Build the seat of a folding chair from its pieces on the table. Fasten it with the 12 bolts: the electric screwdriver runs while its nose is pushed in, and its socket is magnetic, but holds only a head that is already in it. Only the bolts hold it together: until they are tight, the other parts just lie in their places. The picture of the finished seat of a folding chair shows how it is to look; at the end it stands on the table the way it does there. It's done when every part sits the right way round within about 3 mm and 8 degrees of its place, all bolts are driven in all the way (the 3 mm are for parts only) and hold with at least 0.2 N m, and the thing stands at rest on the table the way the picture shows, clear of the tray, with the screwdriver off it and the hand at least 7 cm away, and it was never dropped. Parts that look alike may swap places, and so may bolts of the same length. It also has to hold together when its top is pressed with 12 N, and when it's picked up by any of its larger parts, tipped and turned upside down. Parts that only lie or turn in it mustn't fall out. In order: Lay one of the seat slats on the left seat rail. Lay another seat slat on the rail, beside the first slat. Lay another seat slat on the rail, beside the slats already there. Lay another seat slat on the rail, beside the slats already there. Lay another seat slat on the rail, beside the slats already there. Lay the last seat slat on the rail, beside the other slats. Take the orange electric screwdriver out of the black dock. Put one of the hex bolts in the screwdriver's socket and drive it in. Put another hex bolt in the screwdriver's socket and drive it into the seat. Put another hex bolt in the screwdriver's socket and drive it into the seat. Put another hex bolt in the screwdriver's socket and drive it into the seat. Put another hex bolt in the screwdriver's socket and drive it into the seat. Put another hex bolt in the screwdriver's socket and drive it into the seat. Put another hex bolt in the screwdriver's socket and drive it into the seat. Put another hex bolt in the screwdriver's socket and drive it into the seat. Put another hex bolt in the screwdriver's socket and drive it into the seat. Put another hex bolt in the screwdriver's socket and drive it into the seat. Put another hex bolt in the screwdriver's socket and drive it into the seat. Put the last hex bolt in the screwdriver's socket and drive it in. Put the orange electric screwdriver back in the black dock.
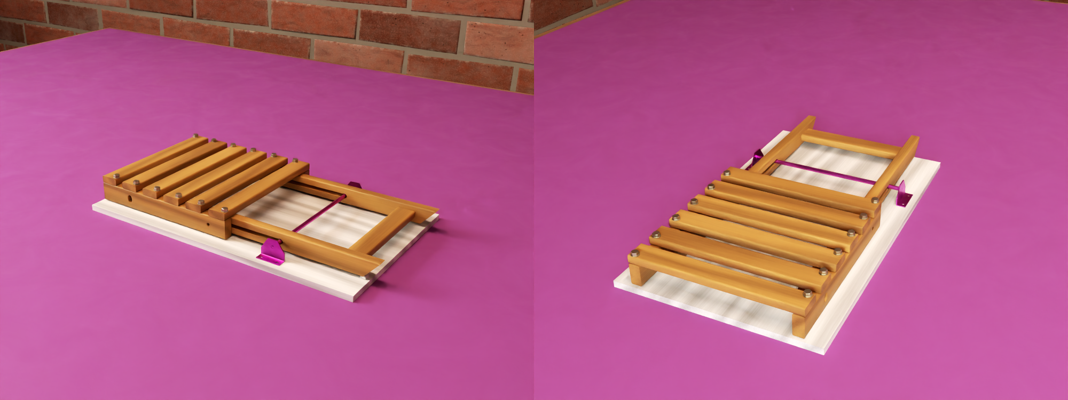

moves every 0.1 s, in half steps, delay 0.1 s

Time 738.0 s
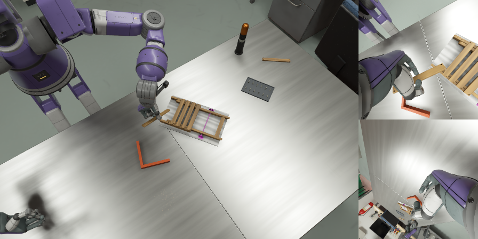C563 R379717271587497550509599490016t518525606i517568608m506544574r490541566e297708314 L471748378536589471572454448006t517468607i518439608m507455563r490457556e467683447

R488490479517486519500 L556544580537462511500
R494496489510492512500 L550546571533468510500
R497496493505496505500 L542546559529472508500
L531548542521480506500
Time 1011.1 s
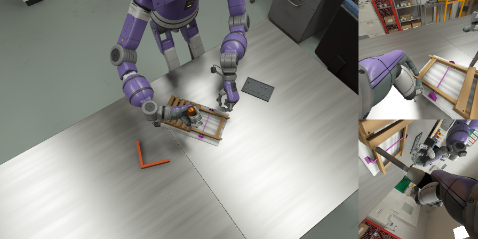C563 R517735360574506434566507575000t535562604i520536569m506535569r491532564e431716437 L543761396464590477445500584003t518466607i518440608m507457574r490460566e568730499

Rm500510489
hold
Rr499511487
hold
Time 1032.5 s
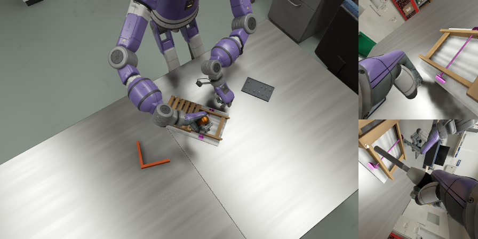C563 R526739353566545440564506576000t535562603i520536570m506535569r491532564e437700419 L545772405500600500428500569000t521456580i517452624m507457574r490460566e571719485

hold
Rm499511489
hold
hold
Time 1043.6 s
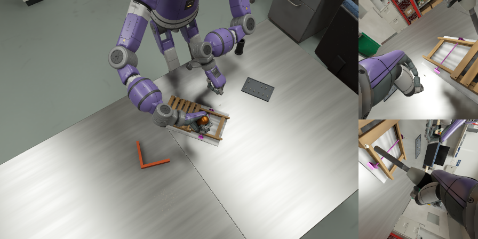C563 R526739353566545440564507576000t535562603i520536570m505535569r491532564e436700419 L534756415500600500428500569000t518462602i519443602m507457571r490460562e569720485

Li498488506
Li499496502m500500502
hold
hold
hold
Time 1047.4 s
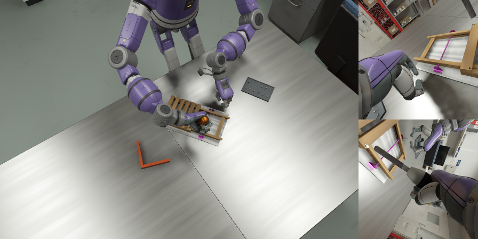C563 R526739353566545440564507576000t535562603i520536570m505535569r491532564e436700419 L544770408500600492453507588005t517468607i518438608m507457574r490460566e580720492

hold
hold
Rm500510489r499511487
hold
hold
hold
hold
hold
Rm499510489
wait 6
Rr499512488
Rm500511489
hold
L500502500
L500506500
L500512500
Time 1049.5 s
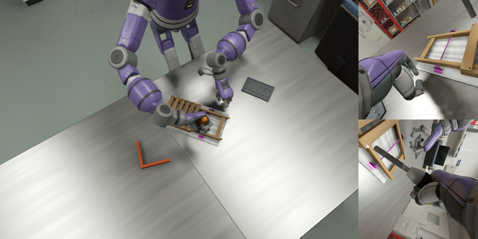C563 R526739353566545440564507576000t535562603i520536570m505535569r491532565e436700419 L544771408500600492453507588005t517468607i518438608m507457574r490460566e580720492

L500516500e498500498
Rm501510489 L500516500
Rr499511487 L500514500
L498512500
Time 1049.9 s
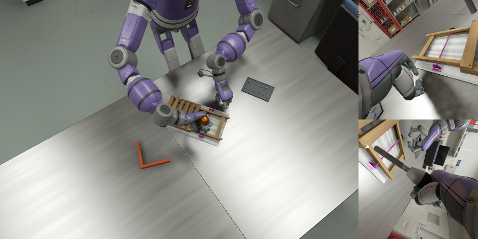C563 R526739353566545440564507576000t535562603i520536570m506535569r491532565e436700419 L544774408500600492453507588005t517468607i518438608m507457574r490460566e580721492

L500510500
L500508500t500498499i500501499
L502506500t501496498i501504498m500500498r500500498
Rm500510489 Lt501495498i501505498m500500497r500500497
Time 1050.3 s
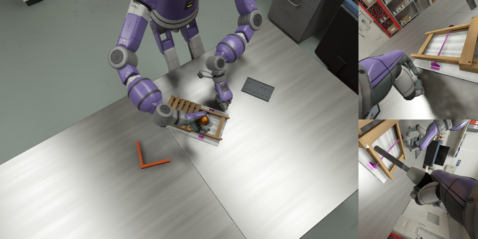C563 R526739353566545440564507576000t535562603i520536570m506535569r491532564e436700419 L544776408500600492453507588003t517466606i518439607m507457574r490460565e579721493

Lm500500497r500500497
Lt500499500i500501500m500500497r500500497
Lt500499500i500501500m500500497r500500497
Lm500500497r500500497
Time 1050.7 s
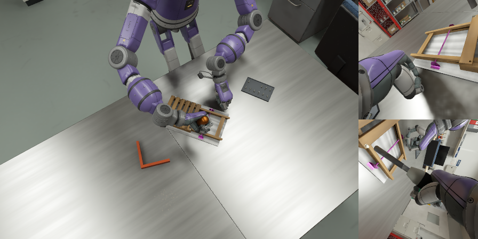C563 R526739353566545440564507576000t535562603i520536570m506535569r491532564e436700419 L544776408500600492453507588000t518463605i519443606m507457570r490459562e579721493

Lt500498499i500502500m500500497r500500497
Rm499510489 Lt500499500m500500497r500499497
Lt500498500i500502500m500500497
Lt500498500i500502500m500499498
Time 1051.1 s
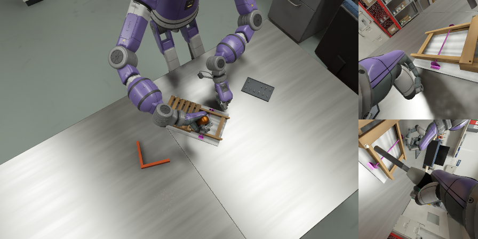C563 R526739353566545440564507576000t535562603i520536570m505535569r491532564e436700419 L544776408500600492453507588000t518461605i519445606m507457565r490459558e579721493

Lt500497500m500499498r500499499
Li500502499
Lt500497499m500499499r500499499
Rm500510489 Li500503499m500499499
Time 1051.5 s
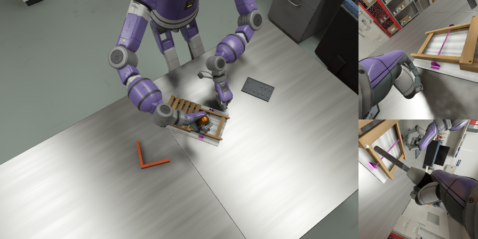C563 R526739353566545440564507576000t535562603i520536570m505535569r491532564e436700419 L544776408500600492453507588000t518460605i519445606m507456564r490458557e579721493

hold
hold
hold
hold
hold
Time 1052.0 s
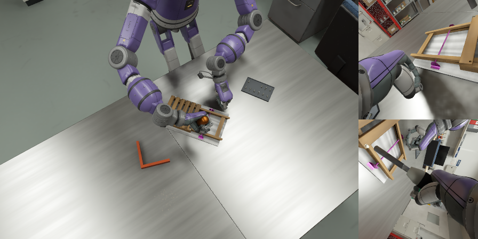C563 R526739353566545440564507576000t535562603i520536570m505535569r491532564e436700419 L544776408500600492453507588000t518460605i519446607m507455563r490457556e579721493

hold
hold
hold
Rm501510489
Rr498511487
hold
hold
hold
hold
Rr499511487
Rm500510489
hold
hold
hold
hold
Rm499510488
hold
hold
hold
hold
Rm500510489
Rr499511487
hold
hold
hold
hold
hold
Rm501510489
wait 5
Rm500510489r500511487
hold
L500498500
L500494500
L500490500500500502500
Rr499511487 L501488504497500506500
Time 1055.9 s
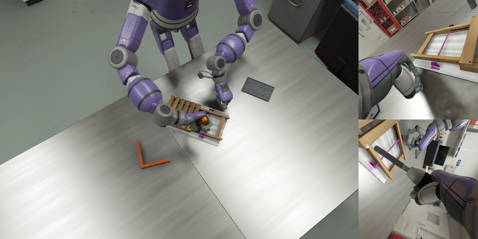C563 R526739353566545440564507576000t535562603i520536570m506535569r491532564e436700419 L544775408500600492453507588000t518460605i519446607m507455563r490457556e580721493

Rm499510489 L506488509493500513500
L510490520487500524500
L517494528483500534500
L520500532481500537500e549506574
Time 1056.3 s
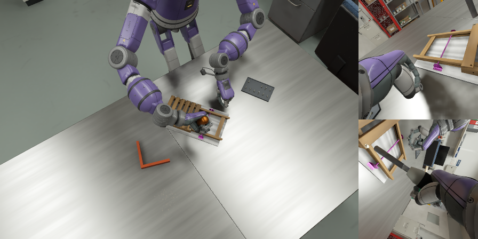C563 R526739353567545440564506576000t535562603i520536570m505535569r491532564e437700419 L545773410488598486452506588000t518460605i519446607m507455563r490457556e586722501

Rr498511487 L520502532478500539500
L518504532478500539500
L520504532478500541500
L519504530478500541500
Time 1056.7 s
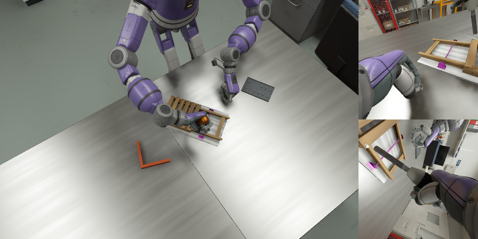C563 R526739353567545440564506576000t535562603i520536570m505535569r491532564e437700419 L548773416462588473451506587000t518460605i519446607m507455563r490457556e594723517

L519504530478500539500
Rm500511489 L518506532478500539500
L518506532479500537500
Rr499511487 L514508525482500529500
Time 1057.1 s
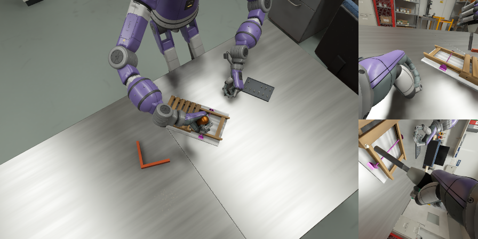C563 R526739353567545440564506576000t535562603i520536570m505535569r491532564e436700419 L551773422440570461449504586000t518460605i519446607m507455563r490457556e596724530

L509508518488498520500t501497500
Rm501510489 L500500500500500500500
Lt501497499i501503498
Li501504498
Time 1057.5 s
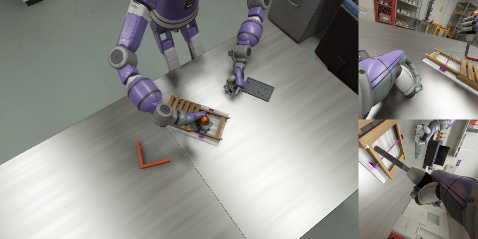C563 R525739353566545440564506576000t535562603i520536570m506535569r491532564e436700419 L552773423436564458449505586000t518460606i519446607m507455563r490457556e595724532

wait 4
Rm500510489
hold
hold
Rr500511487
hold
Li500503499
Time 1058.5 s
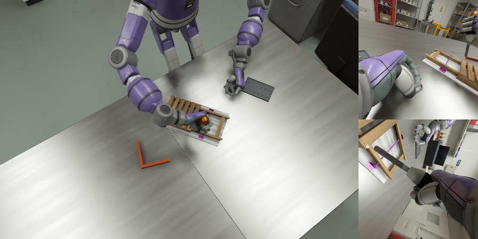C563 R526739353566545440564507576000t535562603i520536570m506535569r491532564e436700419 L552773423436564458449505586000t518460606i519446607m507455563r490457556e595724532

hold
Rm499510489
Rr499511487
Li501504498
hold
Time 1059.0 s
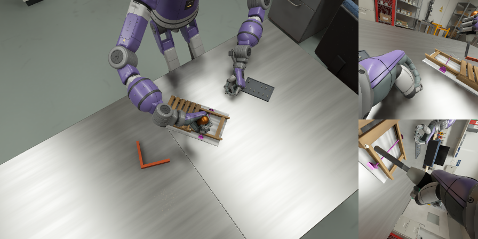C563 R526739353566545440564507576000t535562603i520536570m505535569r491532564e436700419 L552773423436564458449505586000t518460606i519446607m507455563r490457556e595724532

Ri501510487
Lt500496498
Rm500510489
Rr498511487
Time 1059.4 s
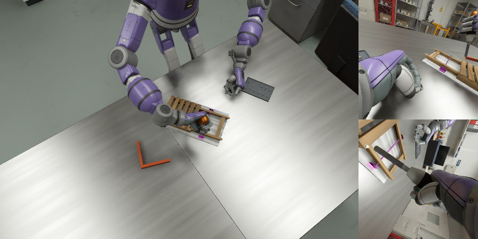C563 R526739353566545440564507576000t535562603i520536570m505535569r491532564e436700419 L552773423436564458449505586000t518460606i519446607m507455563r490457556e595724532

Lt501496498
hold
hold
hold
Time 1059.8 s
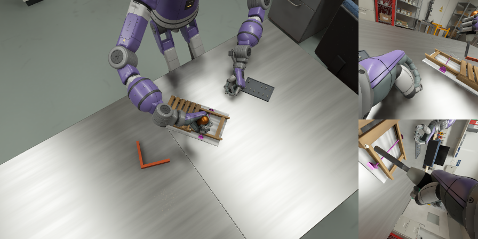C563 R526739353566545440564507576000t535562603i520536570m505535569r491532564e436700419 L552773423436564458449505586000t518460606i519446607m507455563r490457556e595724532

hold
hold
hold
Rm501510489r499511487
hold
hold
hold
hold
Rm500510489
hold
hold
hold
Rr500511487
hold
hold
hold
hold
hold
hold
Rm499510489r499511486
hold
Ri502510487
hold
Rr498511487
hold
Rm500510489
hold
hold
Ri501510487
hold
hold
Rr499511487
Rm501510489
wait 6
Rm500510489
hold
Rr499512488
hold
Lt501497499i500502499
L500494500t500499500i500501500
Rm499510488 L500490498500502500500t500501500i500499500
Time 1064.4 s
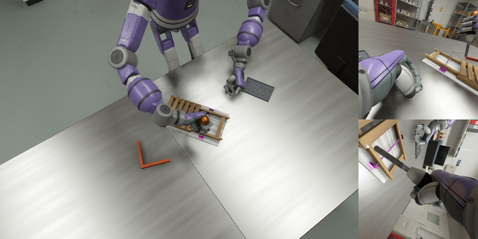C563 R526739353566545440564507576000t535562603i520536570m506535569r491532565e436700419 L552773423436564458449505586000t518460606i519446607m507455563r490457556e596724532

L505490487500506500500t500501500i500499500
L513496476500514500500t500502499i500498499
L520500467500518502500t500503500i500498500
L525506464500520500500t500504500i500497500
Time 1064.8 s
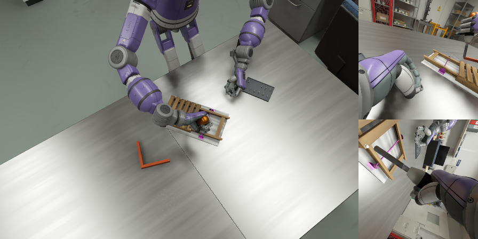C563 R526739353566545440564507576000t535562603i520536570m505535569r491532564e436700419 L553771420433564462454505589000t518462606i519444607m507455563r490457556e601718524

L522508472500516500500i500497500m500501504r500501503
Rm500510489 L516510483502510500500i499497500m500501506r500502506
L505512495502506500500m500500506r500502506
L500512500t499501501m500500506r500501505
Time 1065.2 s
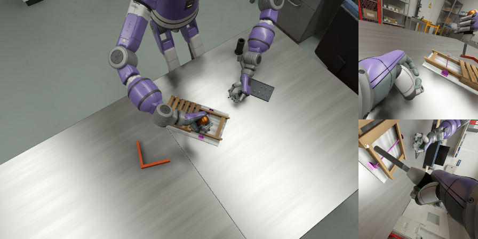C563 R526739353566545440564507576000t535562603i520536570m505535569r491532564e436700419 L557773415429564469463504593002t518465606i518440607m507456568r490459562e606711514

L500512502m500501505r500500504
L500510500r500500503
L500510500
Rr499511487 L502512500m499500501r500500502
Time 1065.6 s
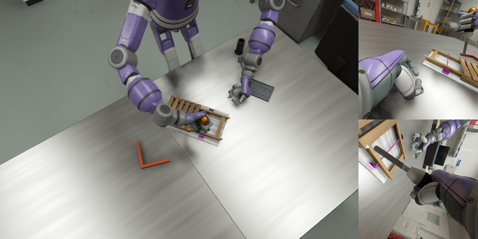C563 R525739353566545440564507576000t535562603i520536570m505535569r491532564e437700419 L557775415430564469464505593003t517466607i518440607m507457573r490460564e605712514

hold
Rm501510489 Lm500500501r500499503
hold
L500508500
L498502500r500498503
